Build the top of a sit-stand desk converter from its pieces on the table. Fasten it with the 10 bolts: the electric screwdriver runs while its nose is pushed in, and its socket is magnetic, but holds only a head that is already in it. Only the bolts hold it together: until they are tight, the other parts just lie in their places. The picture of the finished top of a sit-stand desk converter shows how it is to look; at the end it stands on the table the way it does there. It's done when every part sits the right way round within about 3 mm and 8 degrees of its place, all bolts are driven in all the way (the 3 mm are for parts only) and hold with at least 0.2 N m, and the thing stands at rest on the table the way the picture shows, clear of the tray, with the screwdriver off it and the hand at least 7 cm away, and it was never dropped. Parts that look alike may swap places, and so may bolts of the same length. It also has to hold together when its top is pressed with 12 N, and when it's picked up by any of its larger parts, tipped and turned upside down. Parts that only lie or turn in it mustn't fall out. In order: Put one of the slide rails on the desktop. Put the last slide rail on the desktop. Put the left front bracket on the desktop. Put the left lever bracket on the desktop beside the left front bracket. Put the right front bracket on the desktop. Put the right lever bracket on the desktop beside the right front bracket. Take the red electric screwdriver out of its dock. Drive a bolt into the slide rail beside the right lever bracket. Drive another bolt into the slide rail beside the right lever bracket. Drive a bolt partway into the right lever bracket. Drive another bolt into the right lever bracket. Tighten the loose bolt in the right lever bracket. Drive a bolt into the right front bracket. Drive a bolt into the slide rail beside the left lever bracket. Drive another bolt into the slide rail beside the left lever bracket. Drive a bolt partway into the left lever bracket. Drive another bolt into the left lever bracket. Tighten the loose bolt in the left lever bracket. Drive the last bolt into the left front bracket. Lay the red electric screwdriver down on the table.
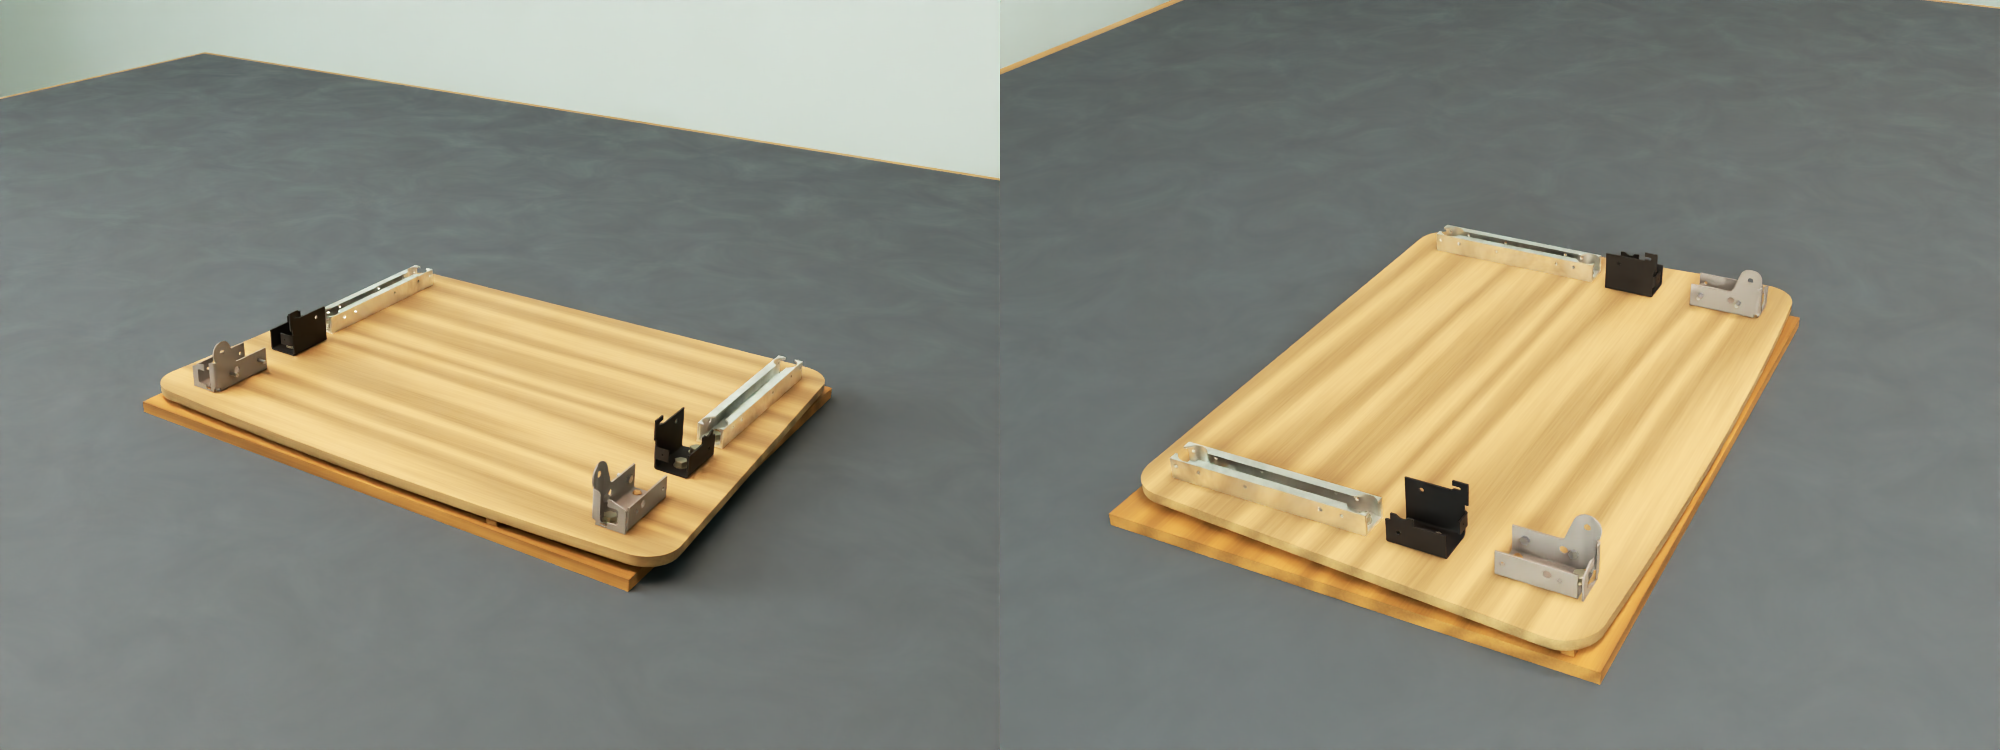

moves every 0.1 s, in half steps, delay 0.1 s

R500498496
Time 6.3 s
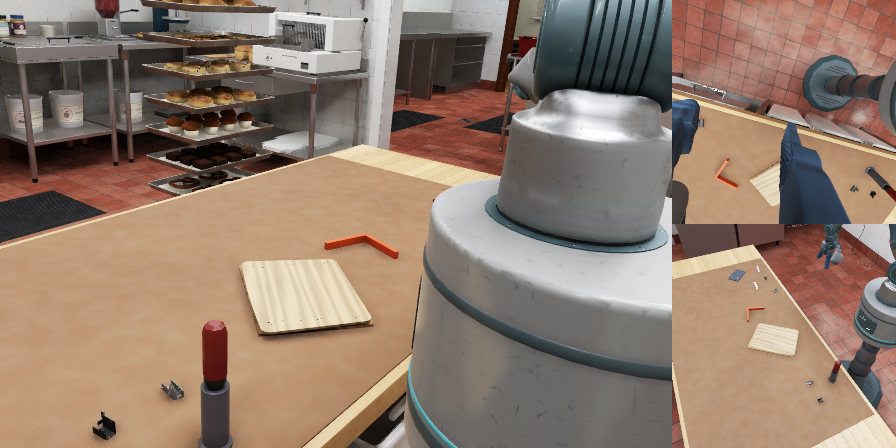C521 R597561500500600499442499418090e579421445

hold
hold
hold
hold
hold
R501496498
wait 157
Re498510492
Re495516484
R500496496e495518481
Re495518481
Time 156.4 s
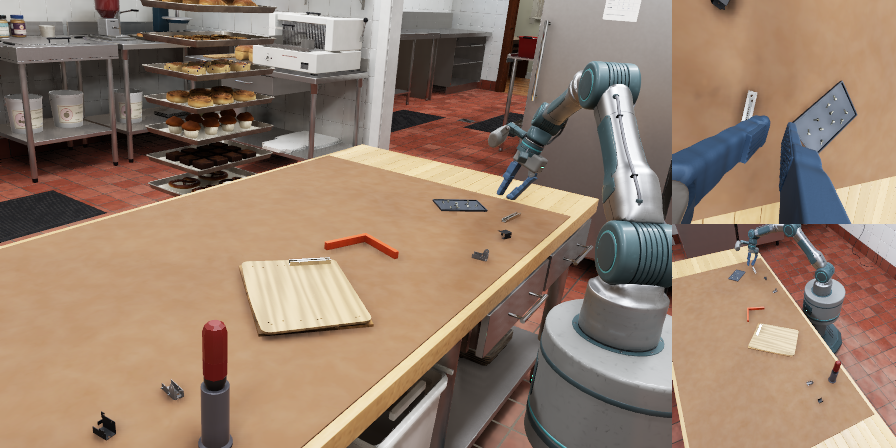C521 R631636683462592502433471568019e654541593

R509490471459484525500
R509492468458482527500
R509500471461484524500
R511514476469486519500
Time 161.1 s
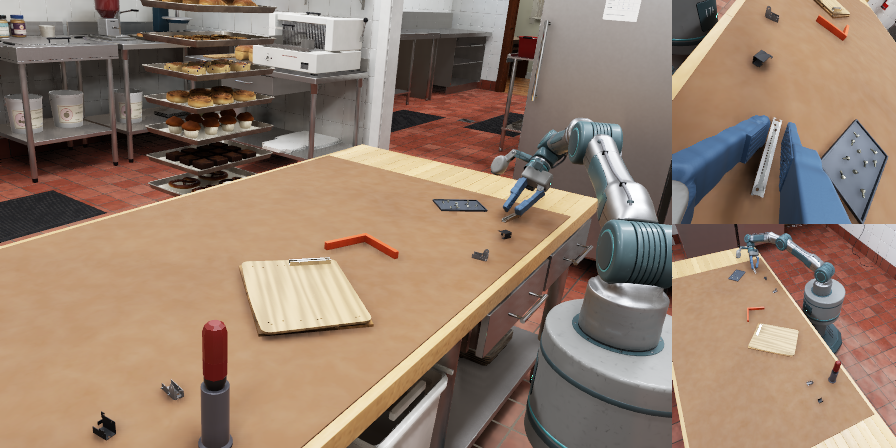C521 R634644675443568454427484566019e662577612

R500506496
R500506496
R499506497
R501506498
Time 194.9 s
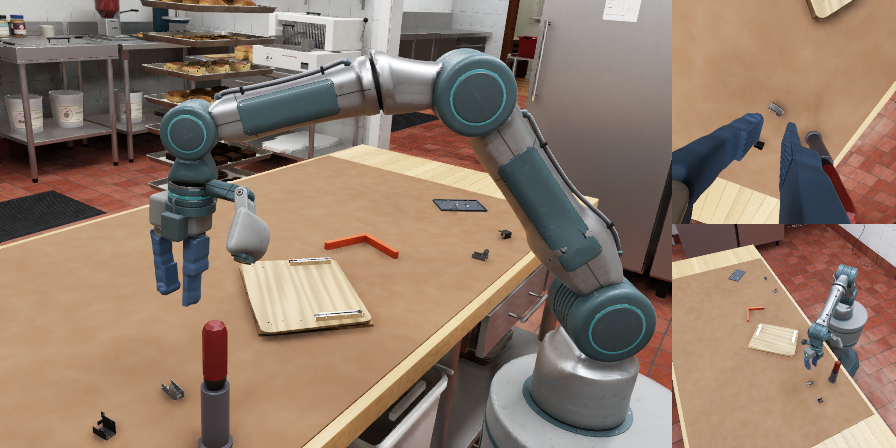C521 R450612450496600496586501450027e547528455

R495496497491566500500
R495496497491566500500
R496498495492564498500
R496498495494564499500
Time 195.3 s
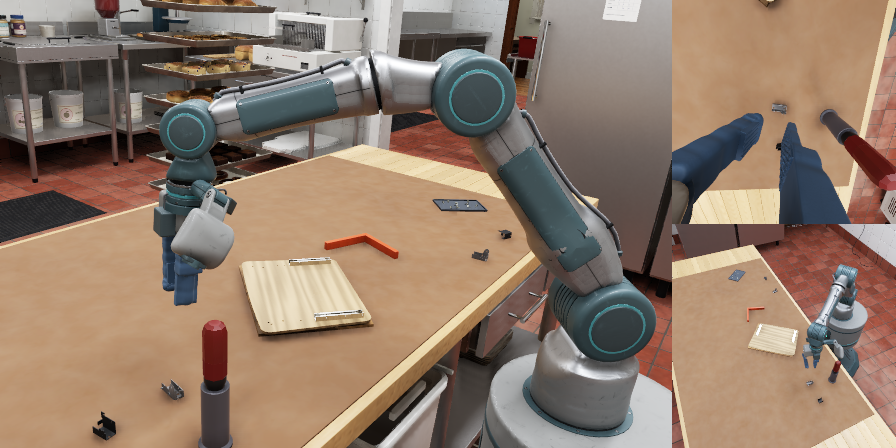C521 R449612449495600493553497415027e546529456

R495496497492564498500
R496496495491564500500
R495498497491564500500
R497496496490564497500
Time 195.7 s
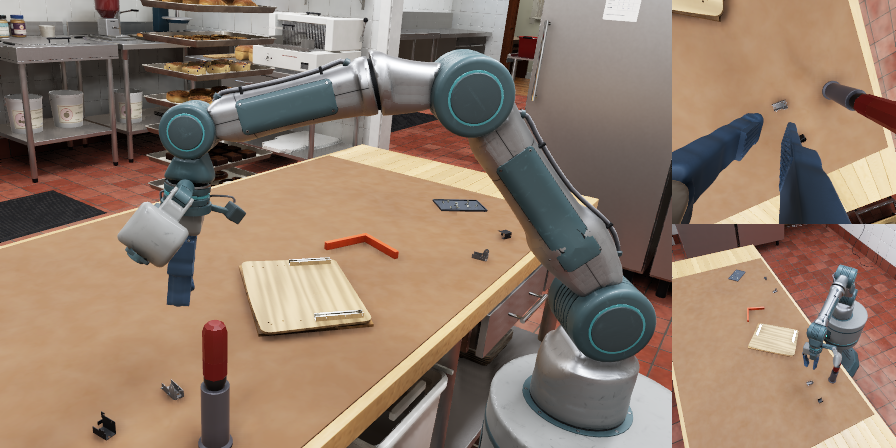C521 R447612448492599491507492401027e546529456

R495496497490564497500
R493498496490566497500
R495498497489564496500
R496500495489562496500
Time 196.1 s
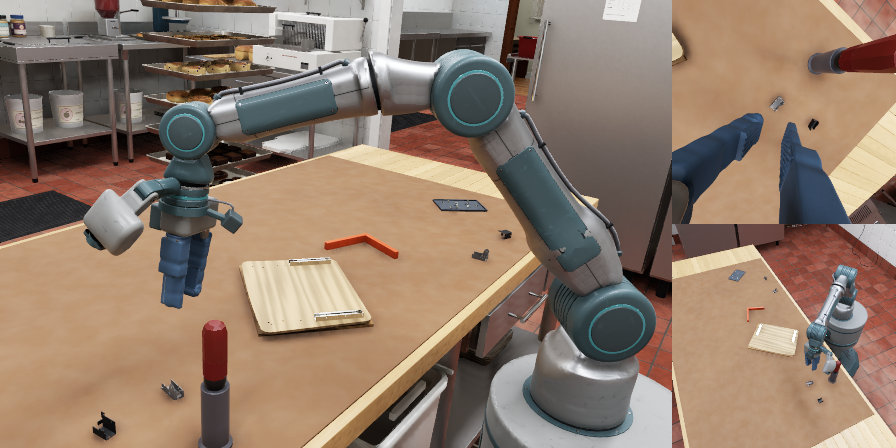C521 R445612447490599489459485410027e546529456

R496514495492552498500
R494534494495538497500
R489558496497520498500
R486578497
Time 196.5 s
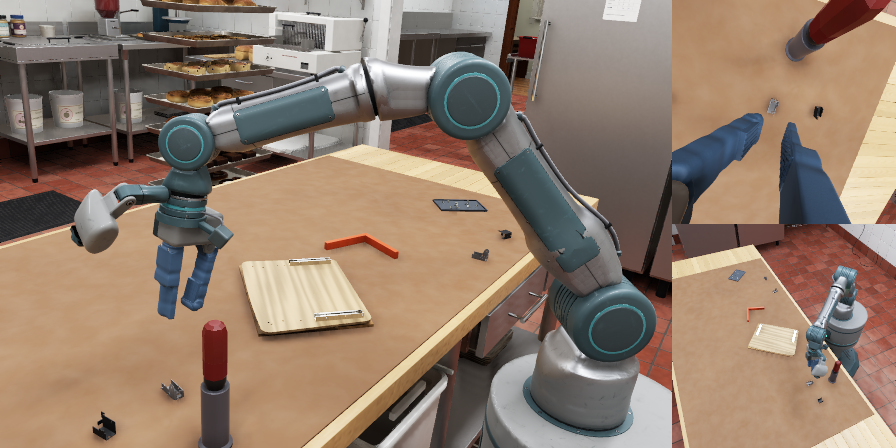C521 R444617446488598487431483430027e545530456

R488584493499502502500
R490582492
R494570494
R497558496
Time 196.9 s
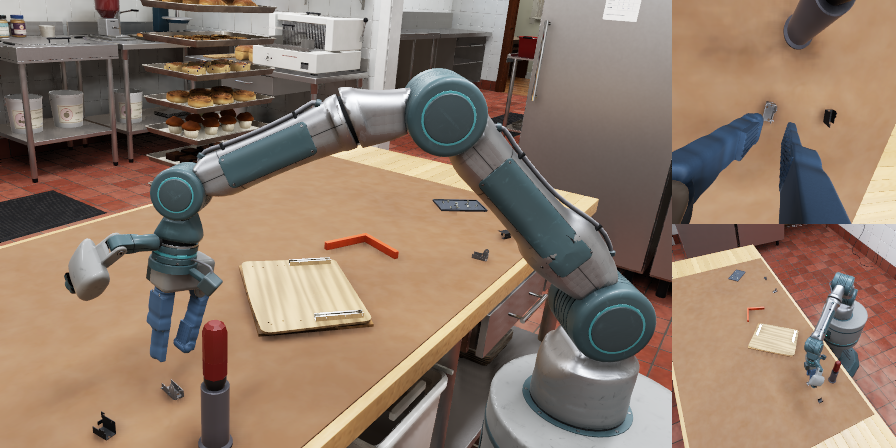C521 R441635445488598487430482431027e538536455

R501540498
R504524500
R504510500
hold
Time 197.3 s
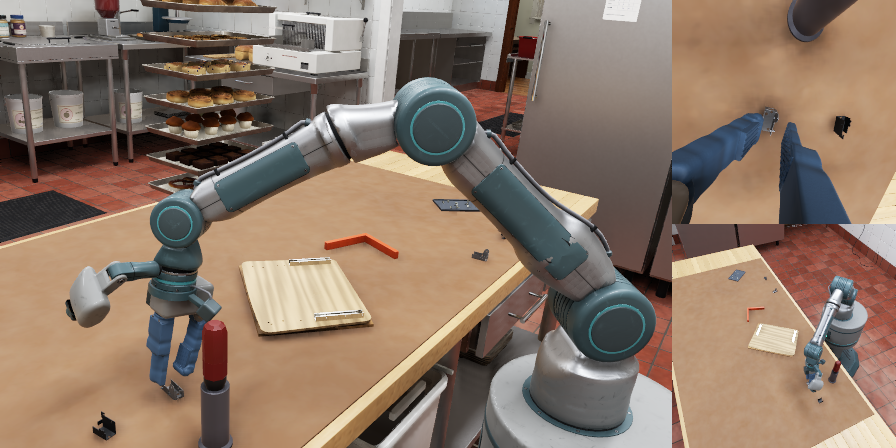C521 R440644444488598487430482431027e535539455

hold
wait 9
R503498502
R507502504
R507504504
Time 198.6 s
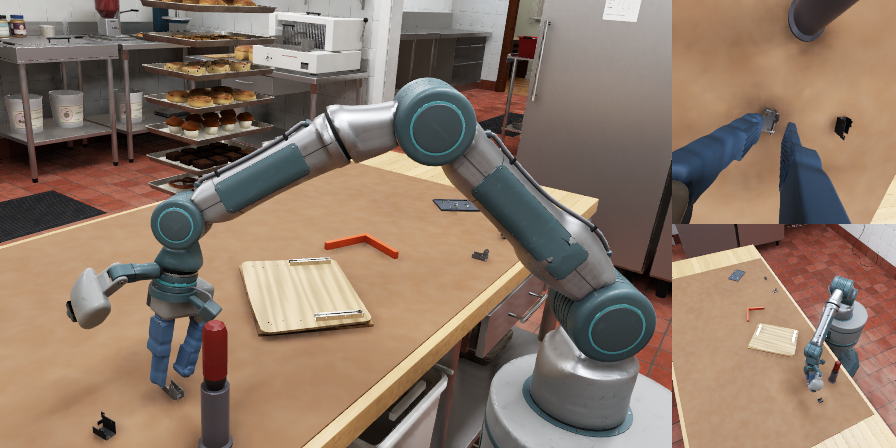C521 R441644445487598487430482431027e535539455

R503504502
R503506502
R503506502
R504506500
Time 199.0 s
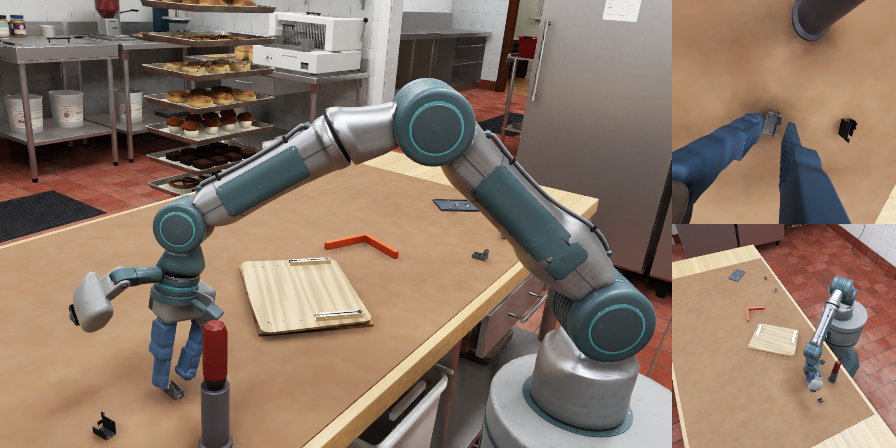C521 R441646445487598487430482431027e535539455

R503506499
R503506499
R502506501
R502506501
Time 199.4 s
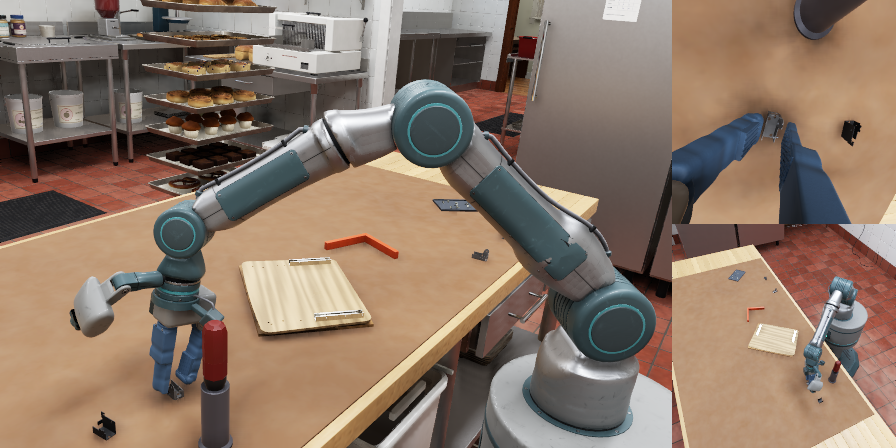C521 R441648445487598487430482431027e534540455

R503506502
R503506502
R503506499
R501506498
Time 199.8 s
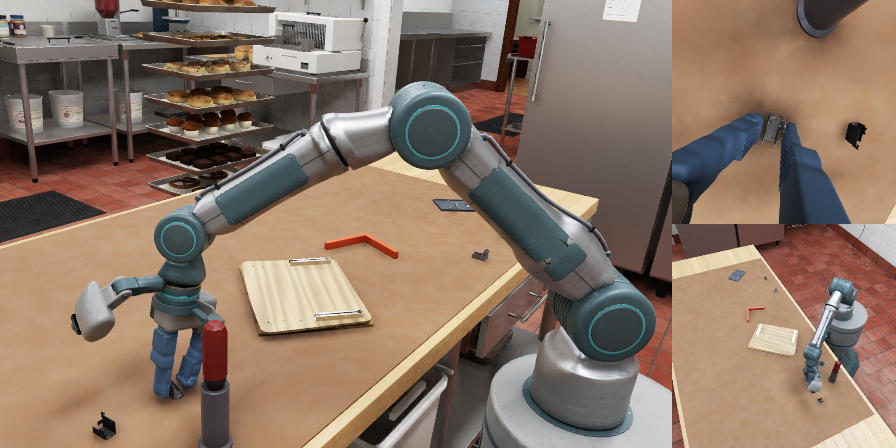C521 R441650445487598487430482431027e534540455

R503506499
R502506501
R502506501
R502498501
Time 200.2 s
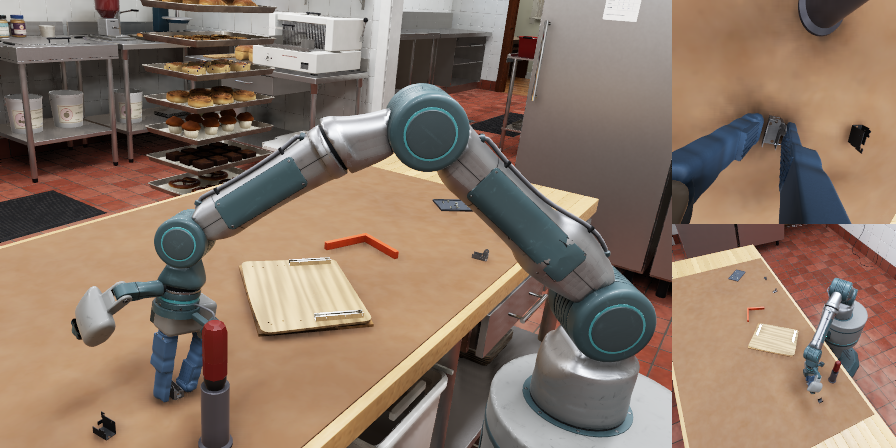C521 R441651445487598487430482431027e533541455

hold
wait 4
R502498501500500500488
R500498500
hold
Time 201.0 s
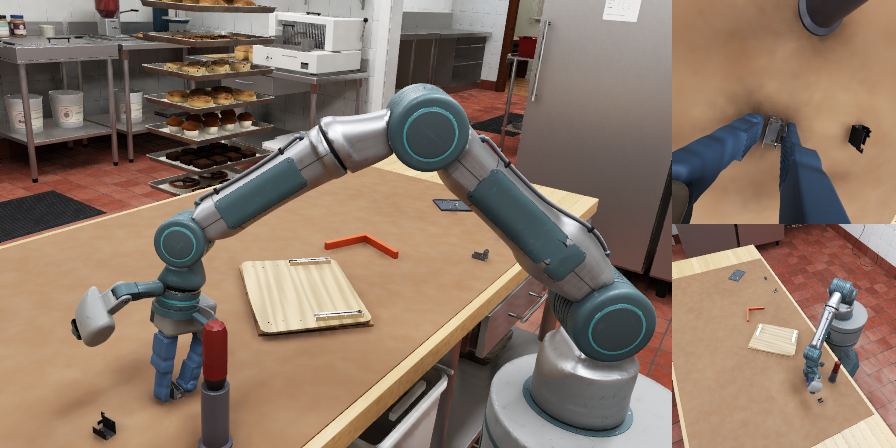C521 R441651445488598487430482431027e533541455

hold
R503496499
R503496499500500500494
hold
R502494501
R503490502
R504482500
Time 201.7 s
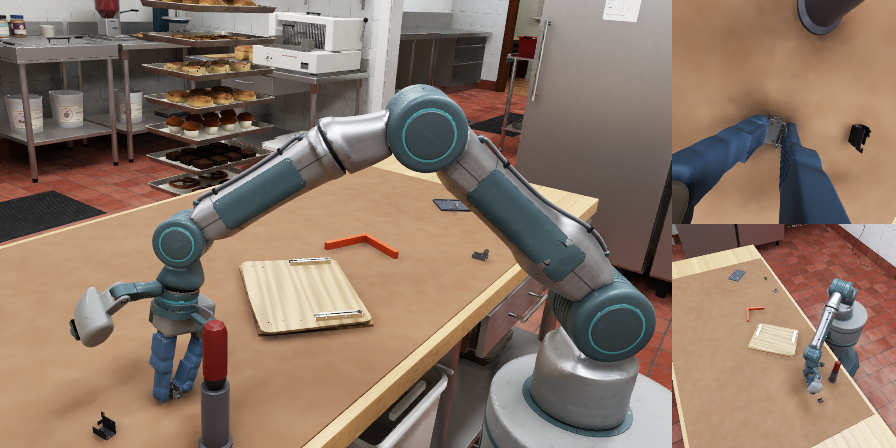C521 R441651445488598487430482431020e533541455

R504472500
R503464499
R502458501
R502460501
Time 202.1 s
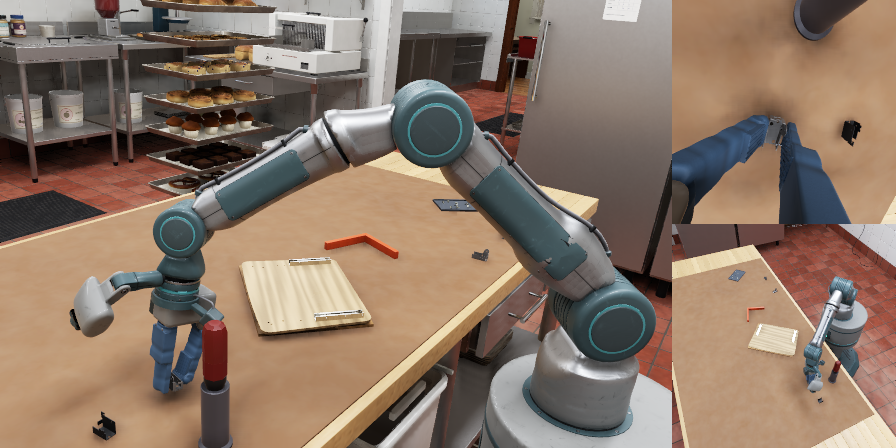C521 R441646445488598487430482431020e535539455

R502466501
R502478501
hold
hold
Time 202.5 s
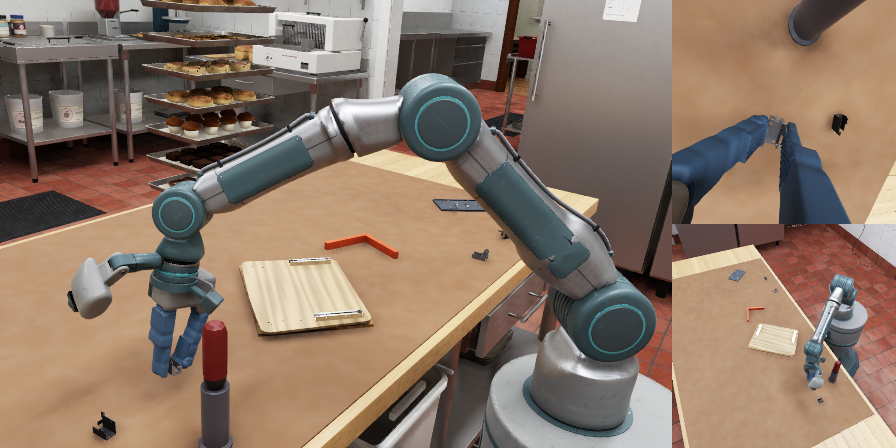C521 R441640445488598487430482431020e537537455

hold
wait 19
R505488503500504500500
R507480508500508500500
R516476520501520498500
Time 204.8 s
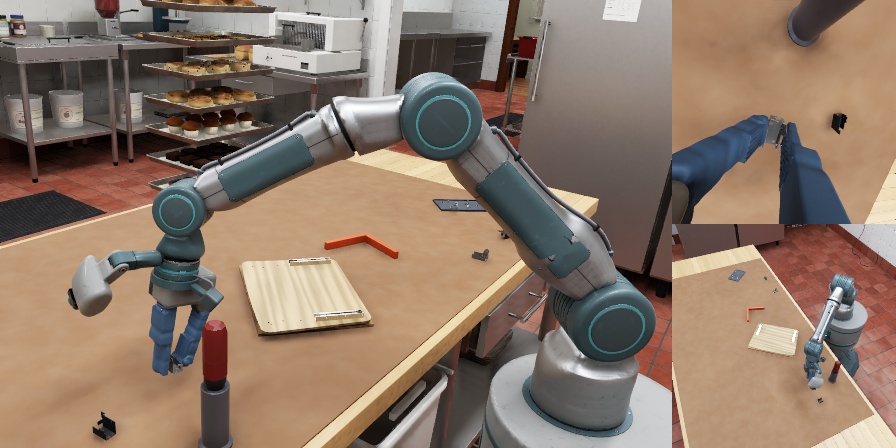C521 R441639445488598487429482432020e537537455

R524480534500534496500
R532490550501550494500
R534498562501560494500
R540500564501564494500
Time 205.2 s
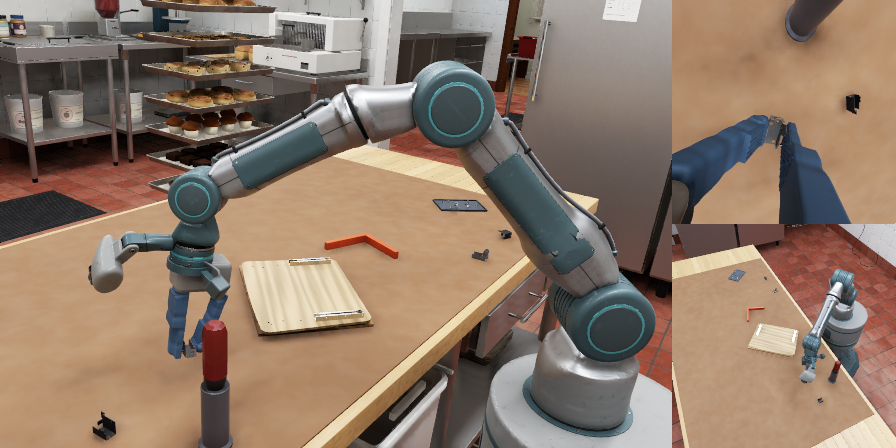C521 R447636454488599491412485456020e541533458

R543498563504564493500
R542496560503562495500
R539496561503560495500
R541496562504560497500
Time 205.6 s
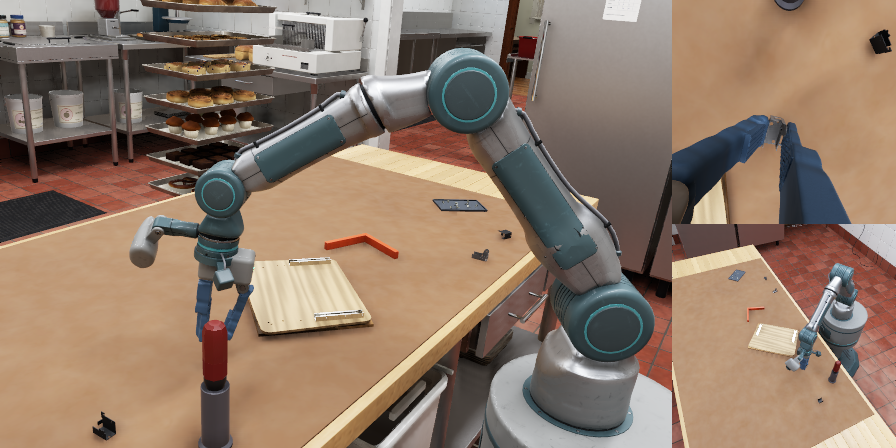C521 R456637468489599499401489506020e547528462

R540496564504562497500
R545496564504564497500
R545498564504564497500
R545498564503564499500
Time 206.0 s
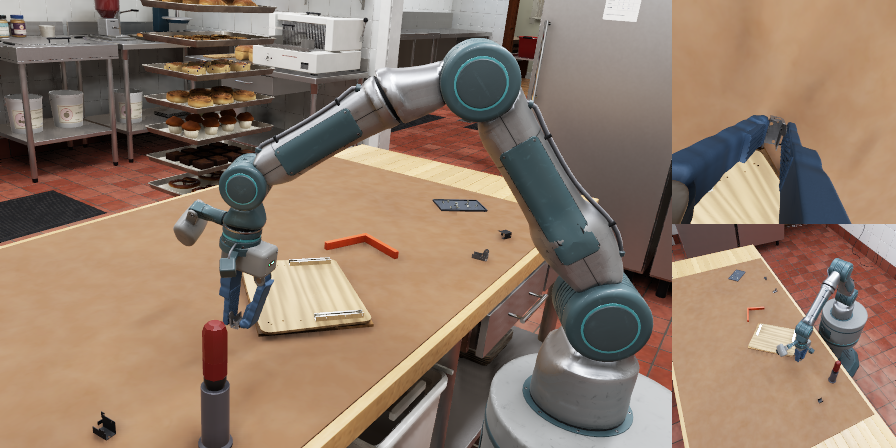C521 R464636480491599505412490546020e551525465

R543498563504564500500
R542496560503562502500
R539496558503558502500
R537500557503554502500
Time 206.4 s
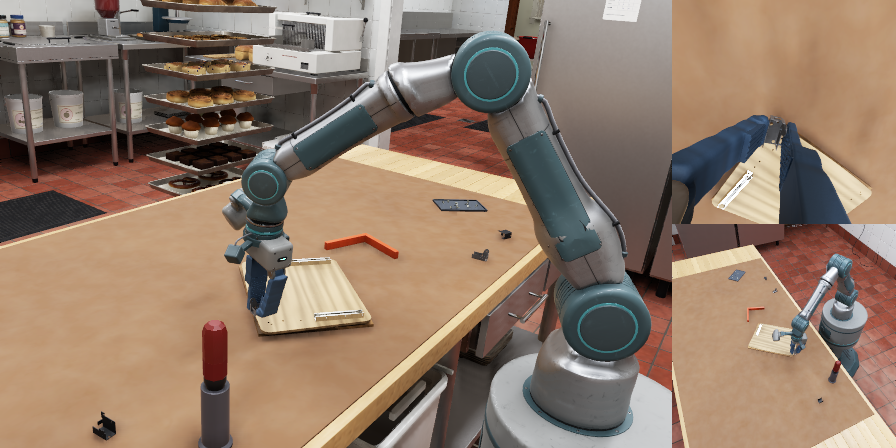C521 R473636495494599511446487583020e557522469

R535508552503552502500
R525522537503538502500
R514532519503520499500
R508532507503508499500
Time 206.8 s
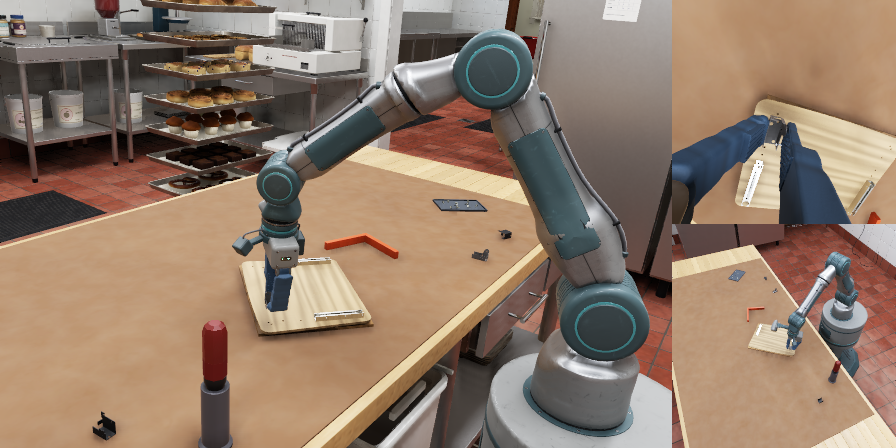C521 R478640502496599514471485594020e558522472

R503526502
R503518499
R503512499
R503504499
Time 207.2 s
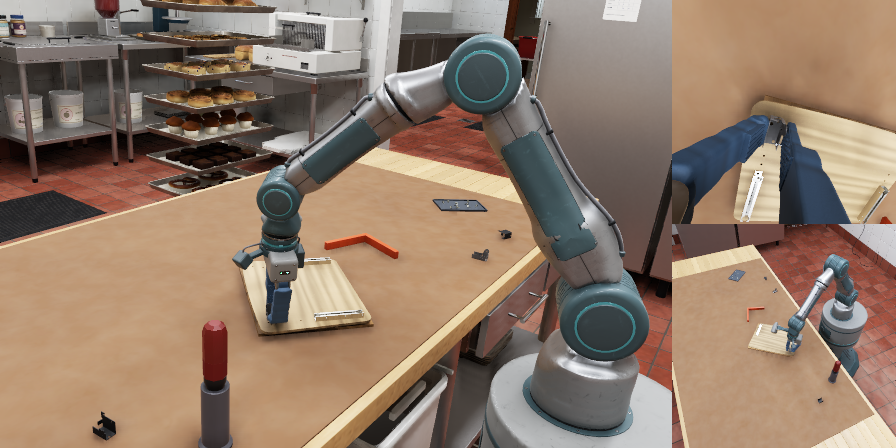C521 R479646503497599515472484595020e555524472

hold
R502498501
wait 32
R502500501499500502500
R499504502496502503500
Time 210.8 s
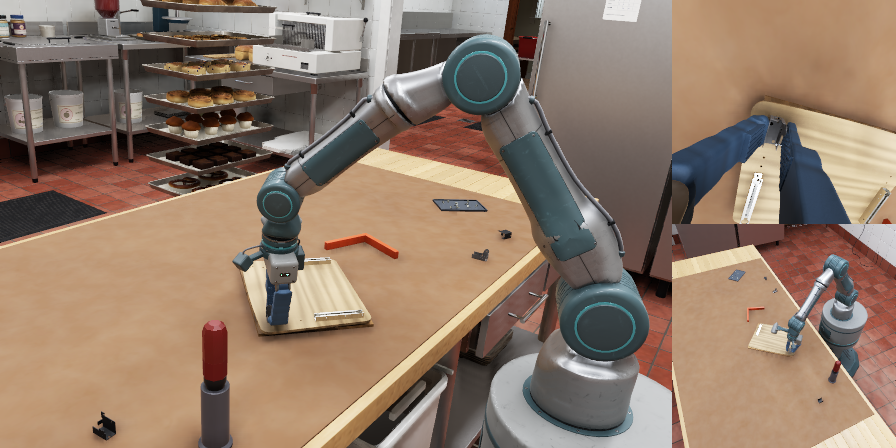C521 R479646503497599515472484595020e554524473

R499504502
R502504501
R503504499
R503504499
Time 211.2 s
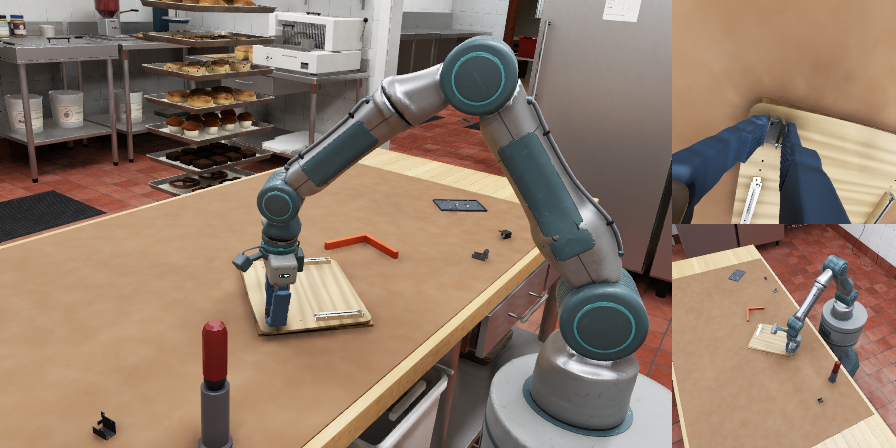C521 R478647503496599514473486595020e554525473

hold
R502502501
R501500503
R501502503
hold
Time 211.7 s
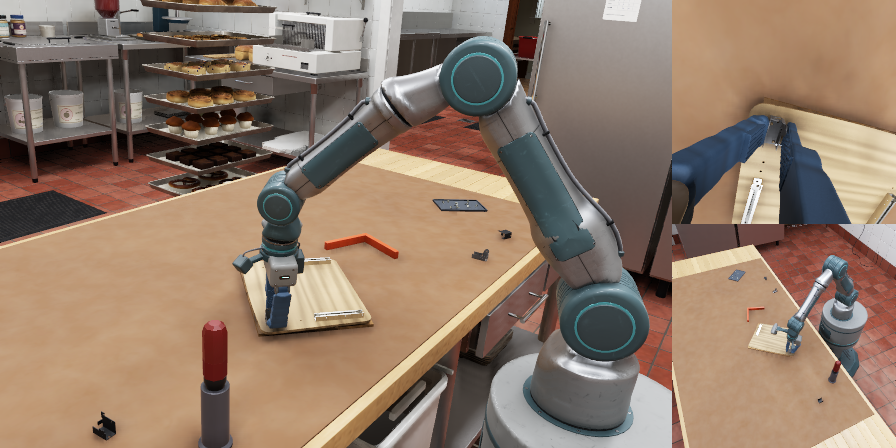C521 R478648503496599513473486595020e553525473

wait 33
R501502503502500501514
R501500503502500501507
hold
R502500501
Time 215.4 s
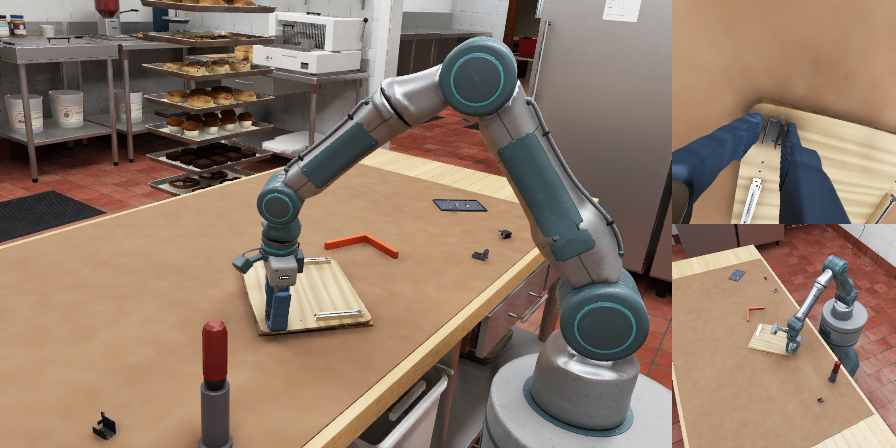C521 R478648503496599514473486595028e553525473

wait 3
R502498501
hold
R501488503
R501472503
R502460501
R502460501
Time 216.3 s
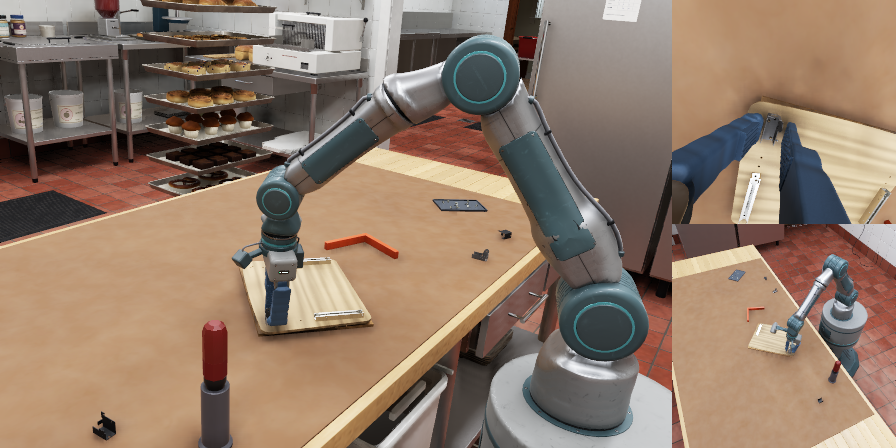C521 R478645504496599514473485595027e554524473

R502472501
R500486500
hold
hold
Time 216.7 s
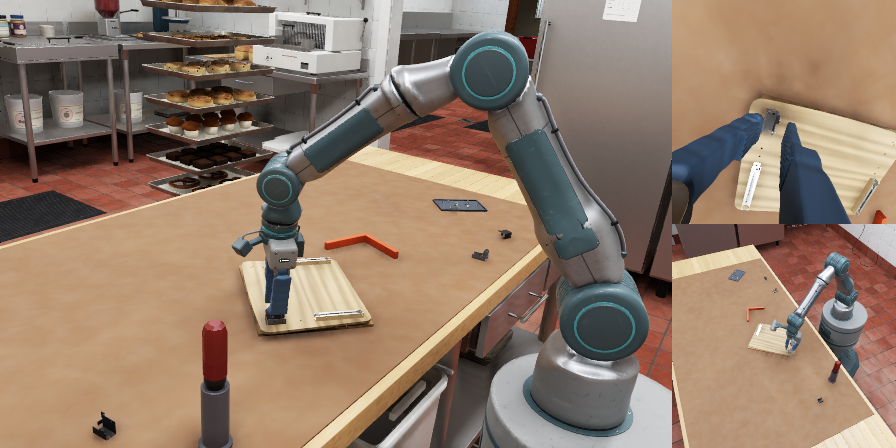C521 R478640504496599514473485595027e557523472

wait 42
R500492500498500499533
R493476501490500497500
R483462502482500495500
R480456503481500494500
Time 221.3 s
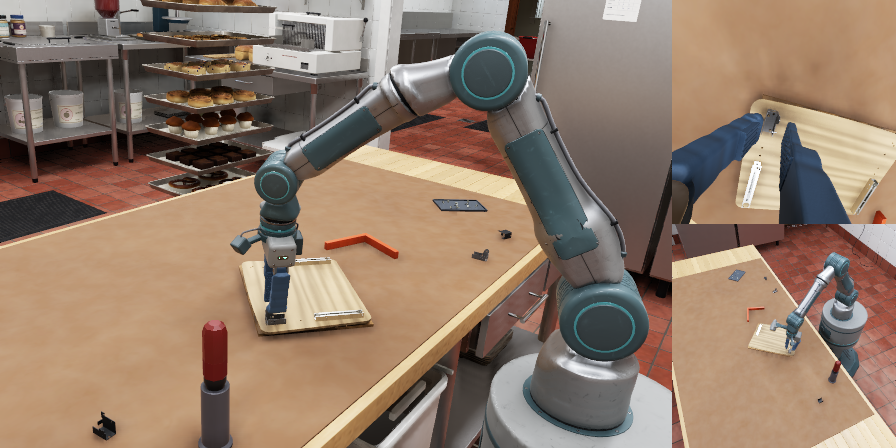C521 R477638504497599511473488596027e557523473

R484460500483500493500
R491476500
hold
hold
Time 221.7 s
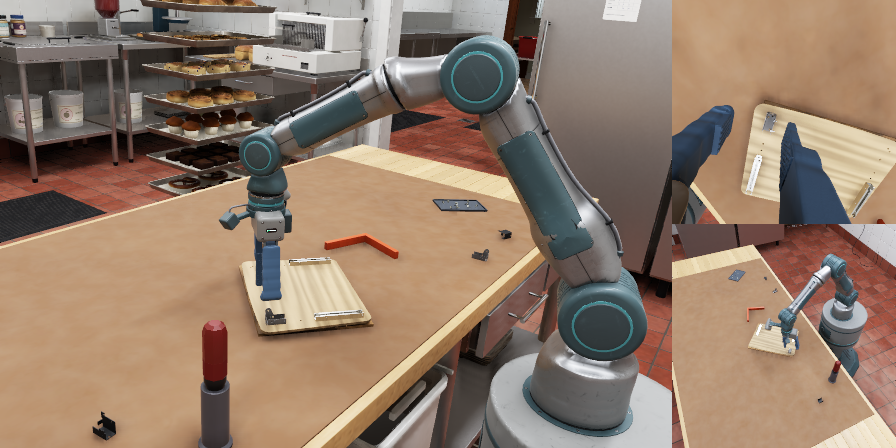C521 R473631504501600500473500596060e554525476

hold
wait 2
B500502500
B500509500
B500520500
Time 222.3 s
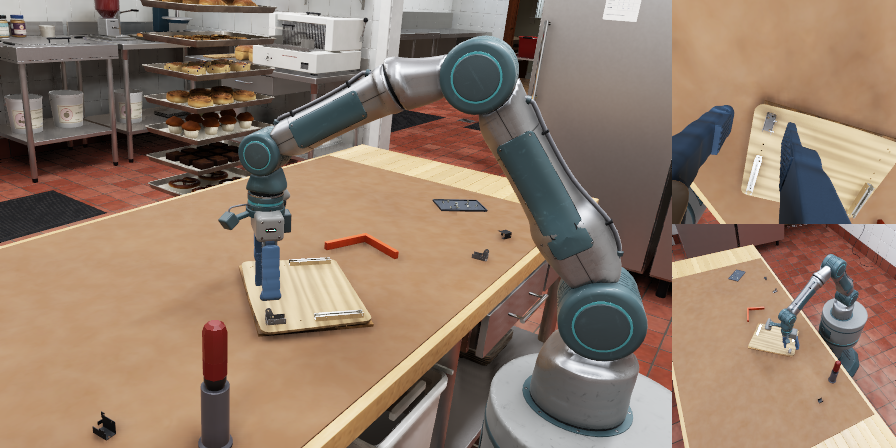C521 R473631504501600500473500596060e554525476

B500532500
B500542500
B500551500
B500558500
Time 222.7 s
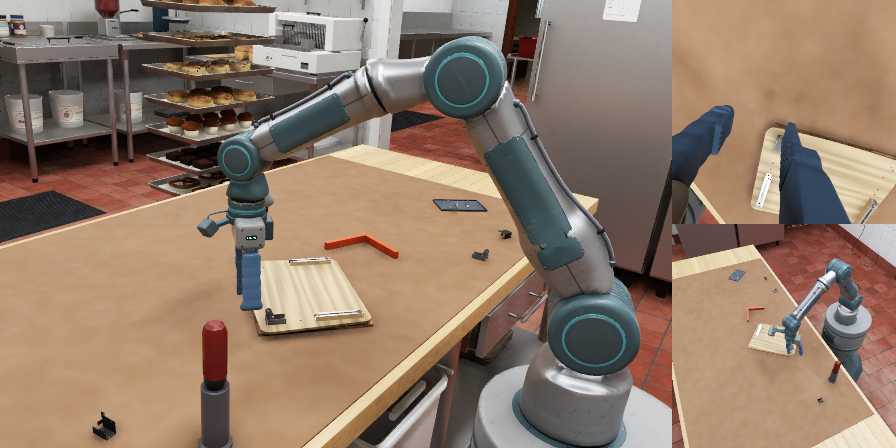C521 R464631492501600500473500596060e547525466

B500563499
B500566499
B500568500
B500568500
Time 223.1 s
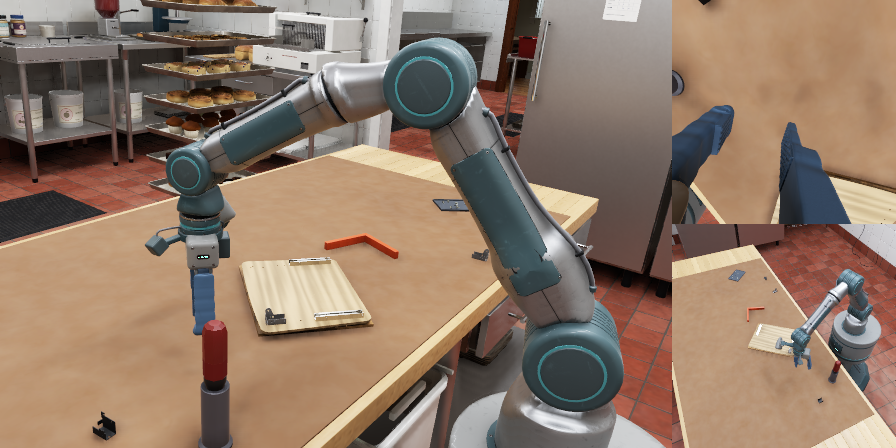C521 R449631470501600500473500596060e532525445

B500565500
B500560500
B500553500
B500544500
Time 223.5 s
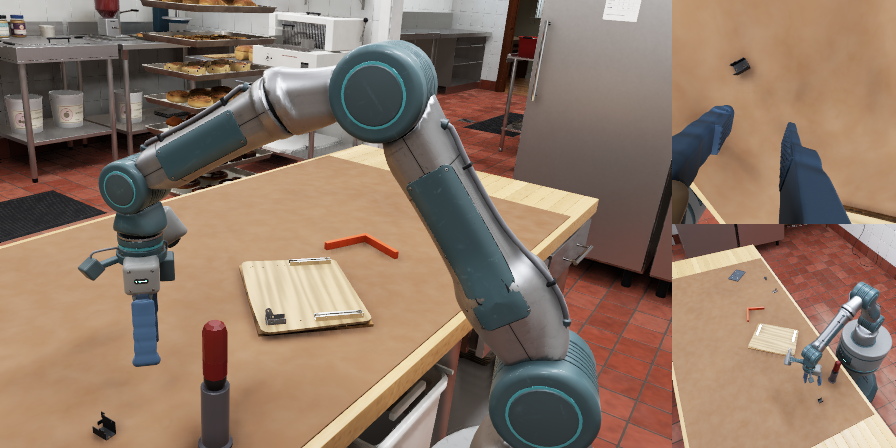C521 R433631448501600501473500596060e516525422

B500534500
B500524500
B500513500
hold
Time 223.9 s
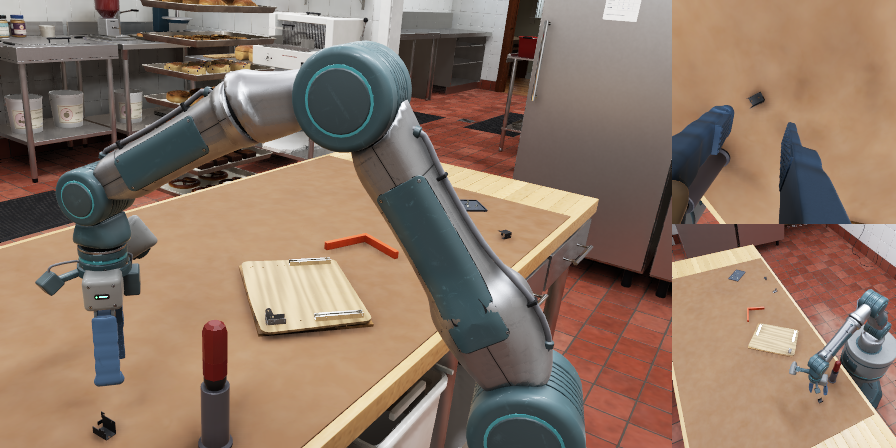C521 R425631437501600501473500596060e507525410

hold
hold
hold
hold
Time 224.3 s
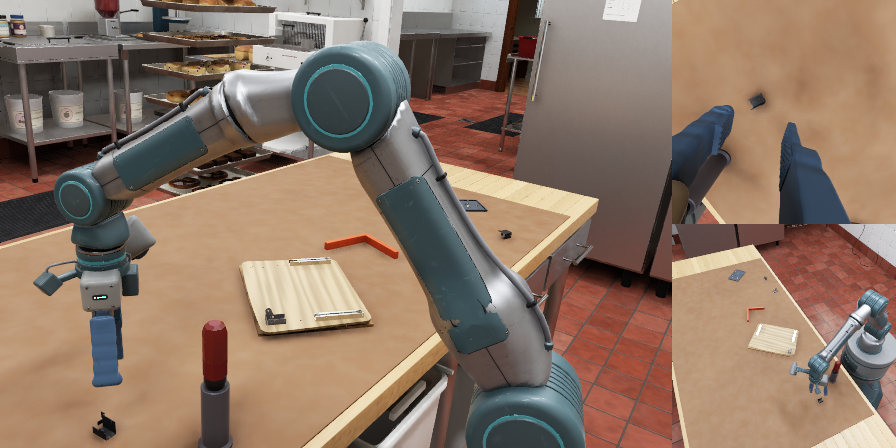C521 R425631437501600500473500596060e506525409

hold
hold
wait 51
R503498499500496500465
R502498497500486500500
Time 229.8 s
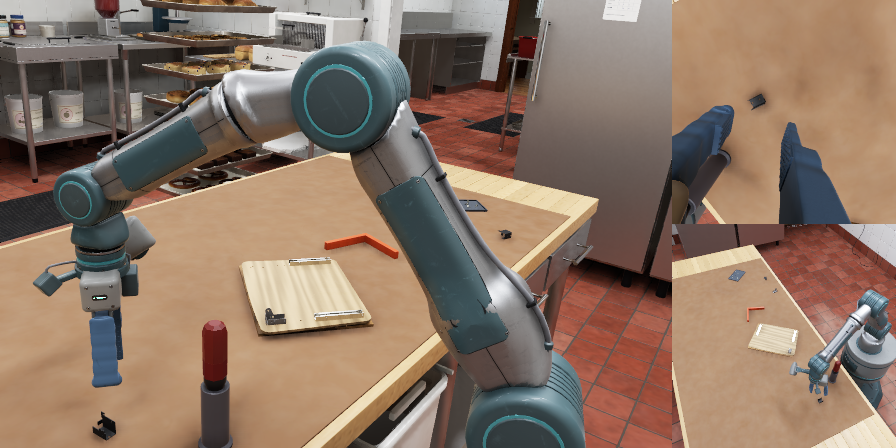C521 R425631437501600500473500596060e506525409

R502500492499474502500
R502500488496456503500
R502500485496442503500
R500502484498436503500
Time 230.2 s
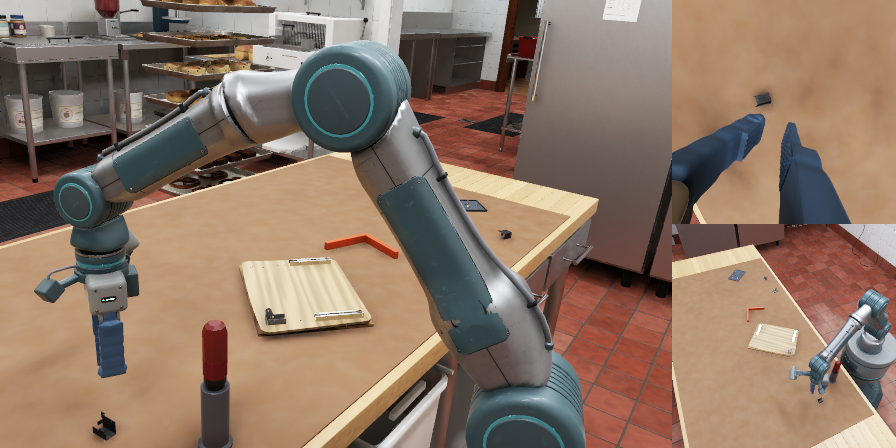C521 R425632435500600499450501586025e506525409

R501502482497434505500
R504502481497432505500
R504502481497430505500
R501502482497432505500
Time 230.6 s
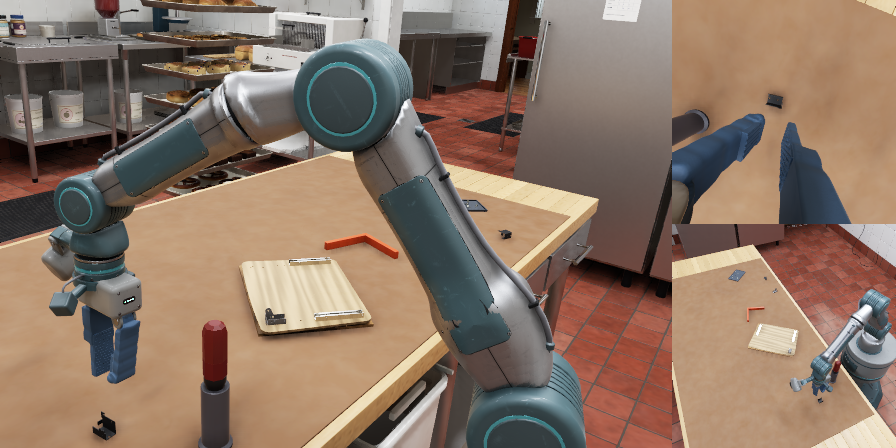C521 R425633431499600496414501552025e507524408

R501502482497434505500
R503502483499436506500
R503502483499436506500
R503502483499436506500
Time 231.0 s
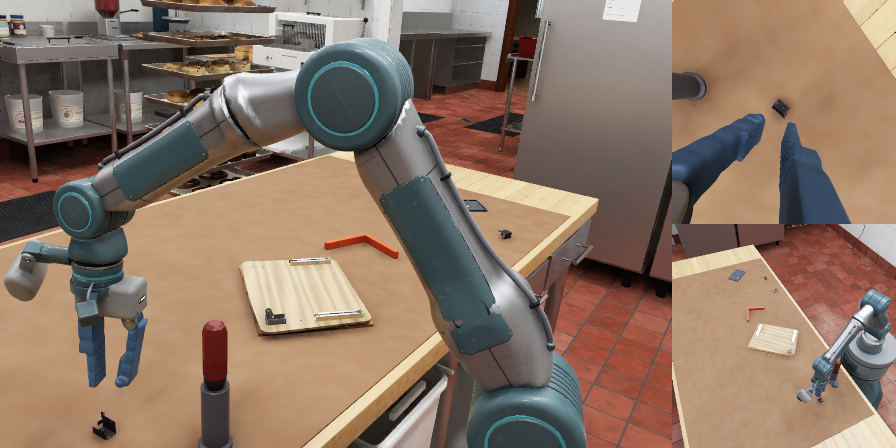C521 R425634428497600494400498505025e507524407

R503504483498436508500
R503502483500436509500
R504502484500434509500
R504502481500432509500
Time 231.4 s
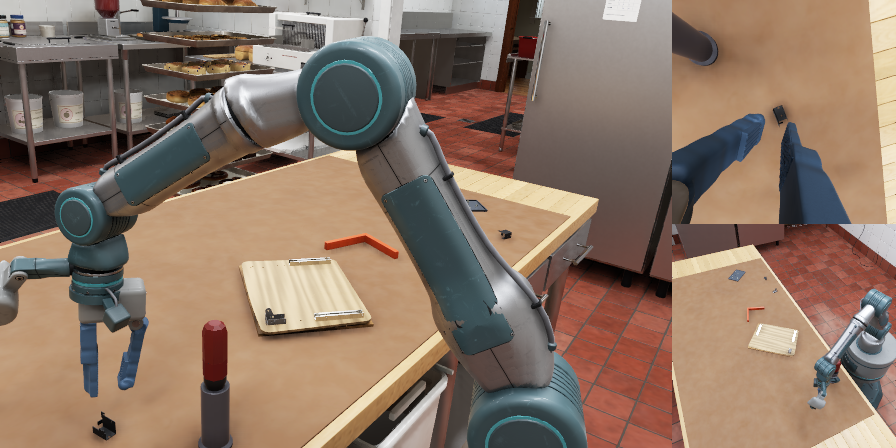C521 R425635424496600491410492458025e507523406

R503504483500432509500
R502506485501438507500
R502512488501448507500
R502524492500468504500
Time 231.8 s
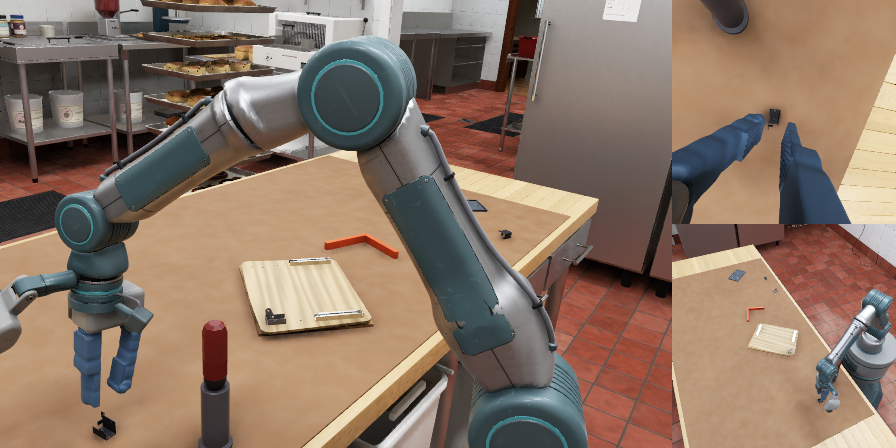C521 R425637420495599489440488421025e508523405

R504530497499484502500
R503528499
R502518501
hold
